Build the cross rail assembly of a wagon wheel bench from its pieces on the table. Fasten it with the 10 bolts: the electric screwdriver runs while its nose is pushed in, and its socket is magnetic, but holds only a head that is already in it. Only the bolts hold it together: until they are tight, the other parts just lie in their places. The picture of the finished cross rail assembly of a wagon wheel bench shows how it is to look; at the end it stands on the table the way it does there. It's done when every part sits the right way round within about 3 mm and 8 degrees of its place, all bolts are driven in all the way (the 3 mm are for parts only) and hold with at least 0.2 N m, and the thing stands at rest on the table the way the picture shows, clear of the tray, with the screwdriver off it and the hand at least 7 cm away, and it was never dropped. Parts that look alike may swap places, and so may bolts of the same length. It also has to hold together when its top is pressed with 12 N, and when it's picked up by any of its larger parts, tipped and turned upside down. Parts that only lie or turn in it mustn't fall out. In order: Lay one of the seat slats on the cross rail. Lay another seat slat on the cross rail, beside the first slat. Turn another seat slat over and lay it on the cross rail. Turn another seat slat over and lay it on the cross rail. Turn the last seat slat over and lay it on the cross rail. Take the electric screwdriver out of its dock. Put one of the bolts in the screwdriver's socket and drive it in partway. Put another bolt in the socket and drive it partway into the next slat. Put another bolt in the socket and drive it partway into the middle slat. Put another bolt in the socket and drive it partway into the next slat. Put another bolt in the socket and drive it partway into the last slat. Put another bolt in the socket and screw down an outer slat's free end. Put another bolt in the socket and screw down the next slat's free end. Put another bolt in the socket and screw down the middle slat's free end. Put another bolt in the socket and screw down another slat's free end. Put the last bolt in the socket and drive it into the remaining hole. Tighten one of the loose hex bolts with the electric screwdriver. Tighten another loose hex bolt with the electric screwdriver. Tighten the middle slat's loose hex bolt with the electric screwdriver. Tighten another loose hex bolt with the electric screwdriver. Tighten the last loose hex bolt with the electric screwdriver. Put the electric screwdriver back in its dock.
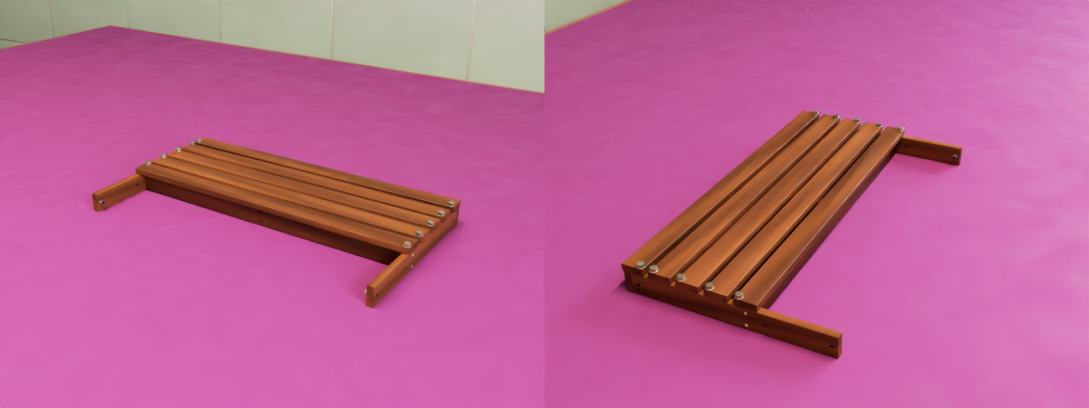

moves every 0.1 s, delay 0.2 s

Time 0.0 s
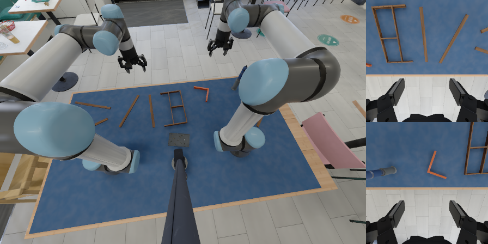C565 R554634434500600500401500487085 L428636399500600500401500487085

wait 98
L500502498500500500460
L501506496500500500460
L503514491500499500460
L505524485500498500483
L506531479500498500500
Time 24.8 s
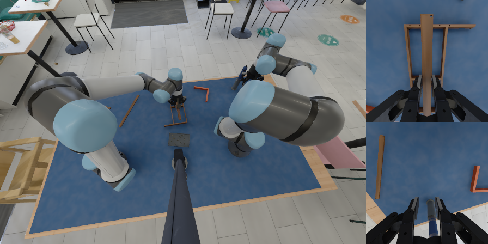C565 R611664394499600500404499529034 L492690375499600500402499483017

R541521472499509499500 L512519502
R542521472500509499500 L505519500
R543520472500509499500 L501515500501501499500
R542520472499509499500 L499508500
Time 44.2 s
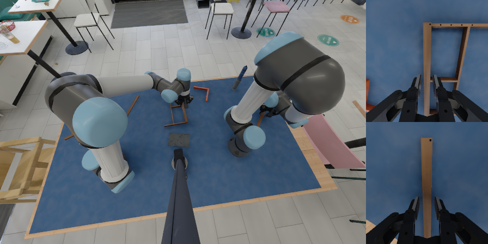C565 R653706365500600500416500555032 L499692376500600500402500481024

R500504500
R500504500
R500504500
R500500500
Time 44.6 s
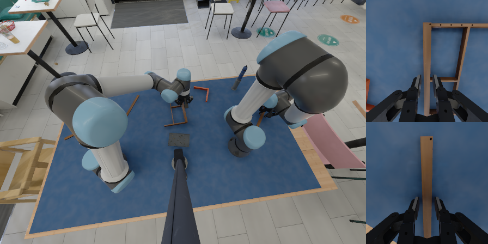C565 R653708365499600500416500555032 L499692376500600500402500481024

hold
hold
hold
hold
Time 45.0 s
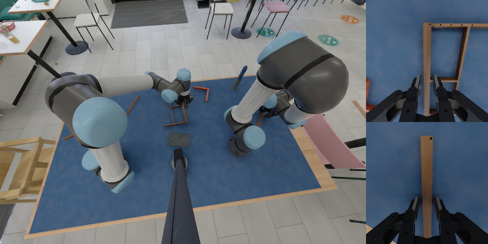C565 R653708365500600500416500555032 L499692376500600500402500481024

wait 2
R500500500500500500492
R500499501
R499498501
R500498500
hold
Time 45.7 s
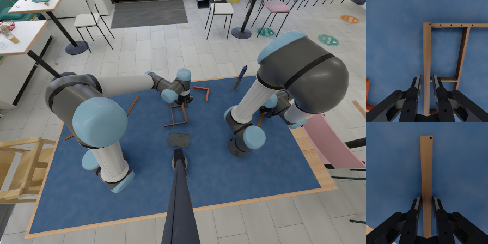C565 R653708365500600500416500555024 L499692376500600500402500481024

hold
R500500500500500500484
hold
hold
hold
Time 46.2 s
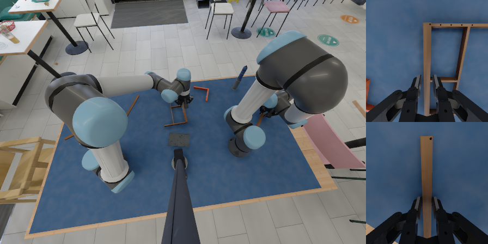C565 R653708365500600500416500555018 L499692376500600500402500481024

hold
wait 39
R500498500 L499500500500500500510
R500493500 L493500499500501500500
R499487500 L485499499500502500500
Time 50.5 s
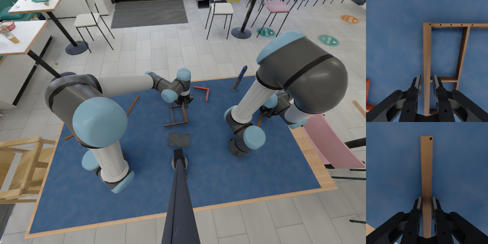C565 R653707365500600500416500555017 L499692376500600500402500481029

R496483500 L472498498500504500500
R491480501500499500500 L461497497500505500500
R483481501500497499500 L454497497500506500500
R474484502500496499500 L449496497500507500500
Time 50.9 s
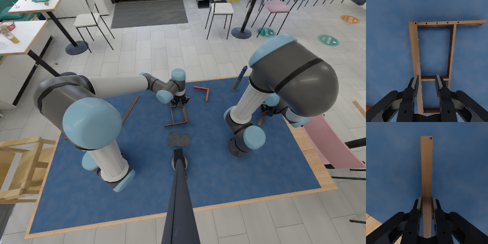C565 R651701365500600500416500554017 L488691375501600500401501487034

R462489502500495499500 L448496496500507501500
R453494503500494499500 L448496496500506501500
R450497504500493498500 L449497496499506501500
R449497504500493498500 L448497496499507501500
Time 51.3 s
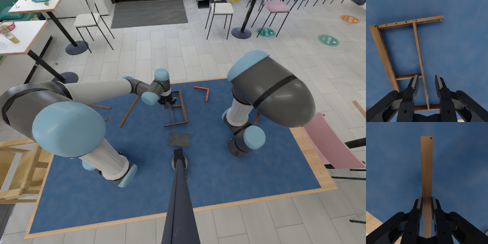C565 R635695366502600501412502548017 L465689374501600501400501497034

R448497503500493499500 L448497495500507501500
R447498503500493499500 L448497495500507501500
R447498503500493499500 L448497496500507501500
R448497503500492499500 L448496496499507501500
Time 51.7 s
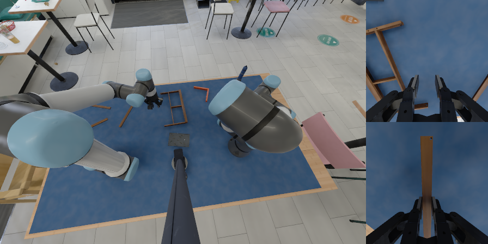C565 R613694367506600501408505538017 L443688372501600501400501507034

R448497503500492499500 L448496496499507502500
R448497503500493499500 L448497496500507502500
R448497503500493499500 L448497496500506501500
R448497504500493499500 L448497496500506501500
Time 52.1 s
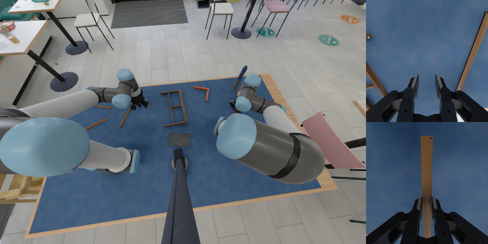C565 R590693369510600501404509528017 L420687370501600500402501518034

R446498504500493499500 L448496496500507501500
R447498504500493499500 L452496497500506501500
R449498504499493499500 L461497497499505501500
R447497504499493499500 L469498497499504501500
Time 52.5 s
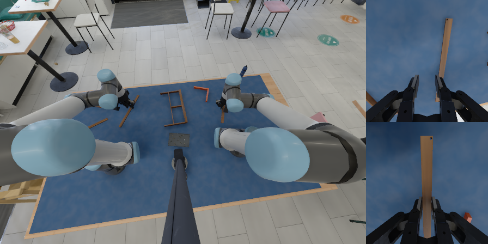C565 R567692370513599502402513518017 L398685368501600501404501527034

R447497504499493499500 L479498498500503502500
R448498505499493500500 L488499499
R448498505499492500500 L494499500
R447498504499492499500
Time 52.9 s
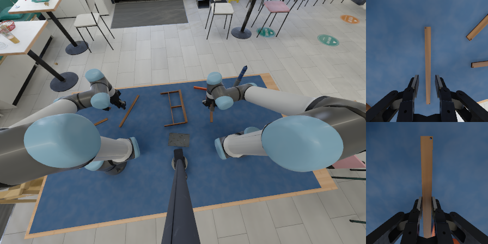C565 R544691371516599502402516507017 L388685367500600500405500532034

R447498504499493499500
R449497505499494499500
R449497504499493499500
R448497504499493499500
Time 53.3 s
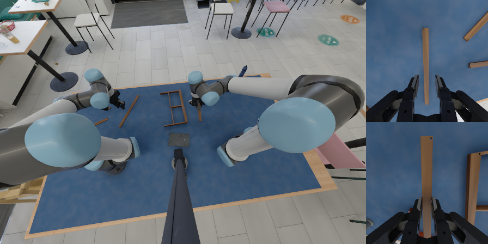C565 R522689373519598503402519496017 L388684367499600500405499532034

R451499505499494499500
R455502505499494499500
R465508504499495499500
R475514503499497500500
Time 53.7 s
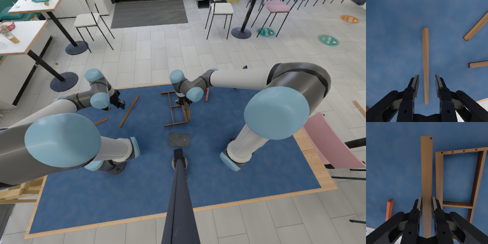C565 R501689374522598504403522486017 L388684367499600500405499532034

R486519502500498501500
R493520501
R497517501
R499511501500500500500
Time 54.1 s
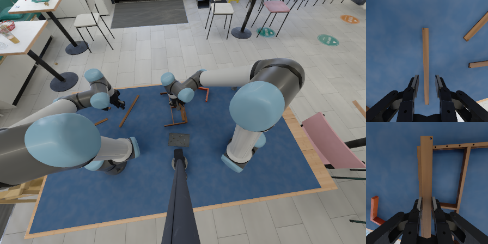C565 R493696375522597504404523483017 L388684367499600500405499532034

R500506500
hold
hold
hold
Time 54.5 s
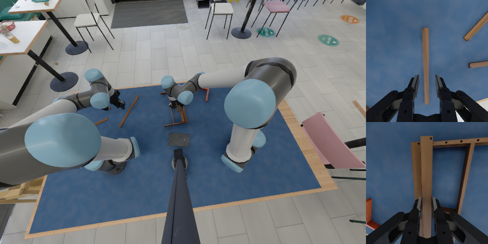C565 R493699375522597504404522483017 L388684367499600500405499532034

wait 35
R500501500
R500502501
R499504501
R499504500
R499504500
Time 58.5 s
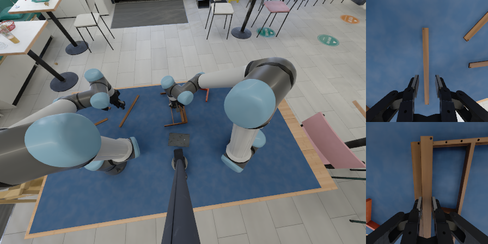C565 R493700375522597504404523483017 L388684367499600500405499532034

R500504500
R500504500
R500504500
R500504500
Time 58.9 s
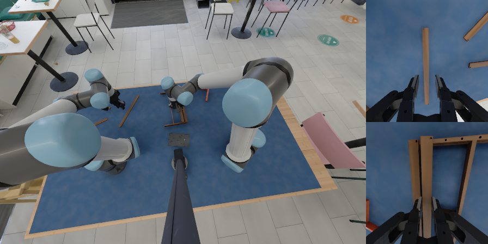C565 R492701375522597504404523483017 L388684367499600500405499532034

R500503500
R500502500
R500500500
hold
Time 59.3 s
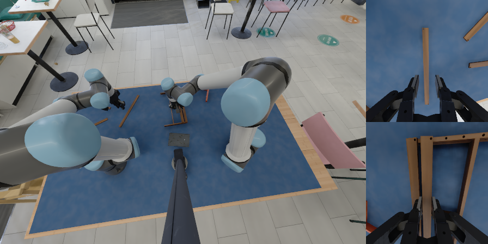C565 R492703375522597504404522483017 L388684367499600500405499532034

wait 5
R500500500500500500515
R500500500500500500506
hold
hold
hold
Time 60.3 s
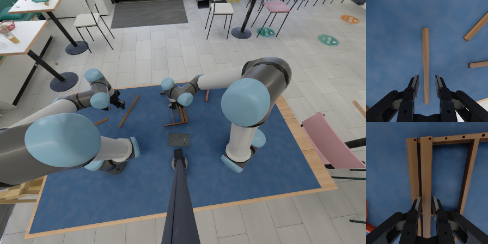C565 R492703375522597504404522483023 L388684367499600500405499532034

R500496500
R500490500
R500483500
R500477500
R500477500
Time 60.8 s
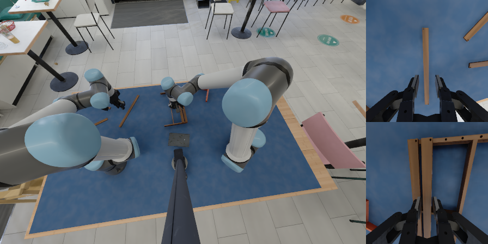C565 R492700375522597504404522483024 L388684367499600500405499532034

R500484500
R500492500
hold
hold
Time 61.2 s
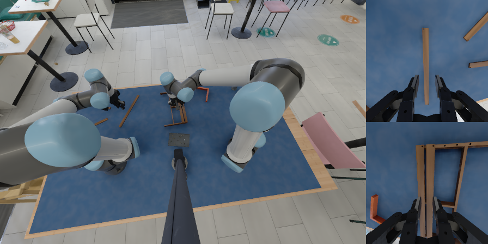C565 R492692375522597504404522483024 L388684367499600500405499532034

hold
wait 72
L500501500500500500503
L500505500500500500503
L501512500500500500503
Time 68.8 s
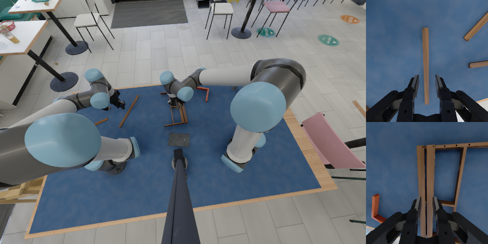C565 R492691375522597504404522483024 L388684367499600500405499532034

L502523500500499500496
L502532500
L501533499
L500529499
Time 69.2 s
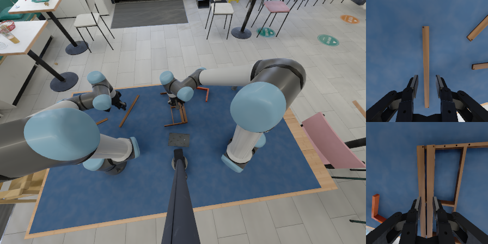C565 R492691375522597504404522483024 L388692367500600500405500531033

L500521500
L501513500
L501507500
L500502500
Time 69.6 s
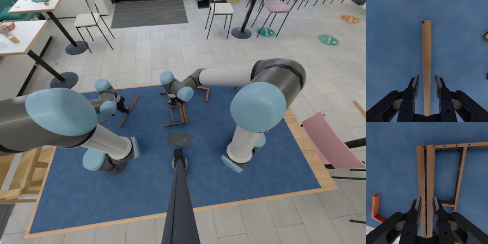C565 R492691375522597504404522483024 L388703367500600500405500531032

L500500500500500499500
hold
hold
hold
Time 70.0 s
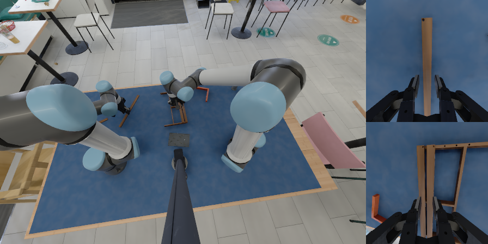C565 R492691375522597504404522483024 L389704367500600500405500531032

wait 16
L500501500
L500504500
L500507500
L500509500
L499507500
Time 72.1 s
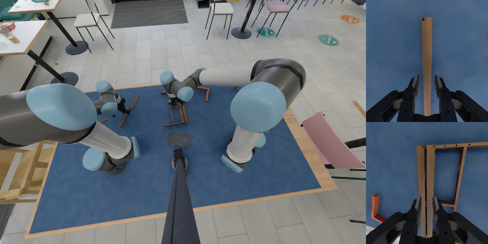C565 R492691375522597504404522483024 L389705367500600500405500531032

L500504499
L500501500
hold
L500500500500500500476
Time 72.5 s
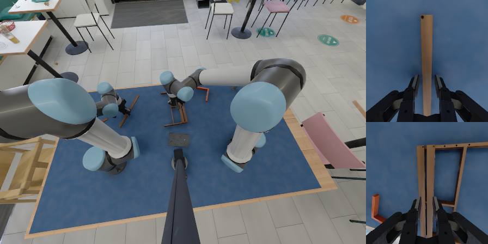C565 R492691375522597504404522483024 L389708367500600500405500531032

hold
hold
hold
hold
